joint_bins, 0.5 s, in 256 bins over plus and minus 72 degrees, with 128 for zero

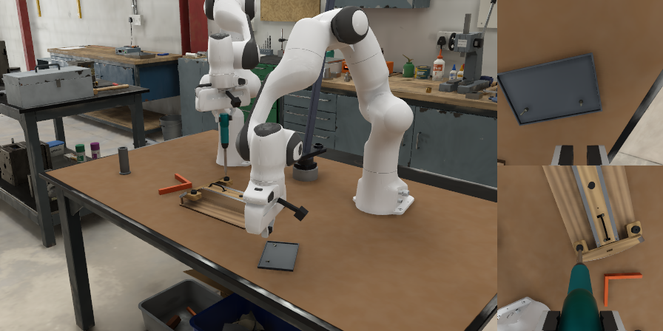R joints 42 -32 1 158 2 52 -34, 323 -114 285, 1 5 -100, 97 -26 0, 34. L joints 38 25 -34 129 27 33 -86, 594 341 99, 0 -1 -100, 94 35 -1, 12. Camera 1456 1135 686, -67 -67 -33, -70 71 -1

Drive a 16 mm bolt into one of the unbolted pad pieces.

128 128 128 128 128 128 128 1 122 141 137 125 141 120 118 37
